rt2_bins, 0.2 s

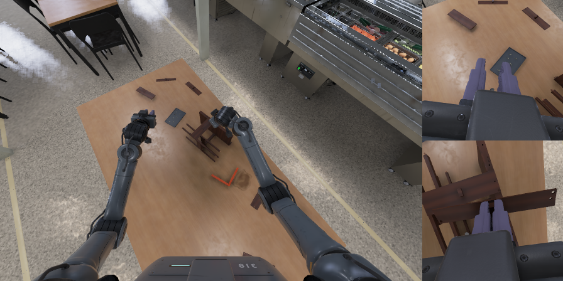R 618 -21 265, 46 19 -87, 63 -76 17, 7. L 621 316 323, 82 11 -57, 1 -99 -17, 22. Base. Head 0 68. Camera 217 0 943, 37 0 -93, 0 -100 0

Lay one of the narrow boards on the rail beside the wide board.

0 128 128 128 128 128 128 254 128 128 128 128 128 128 196 146 141 145 128 128
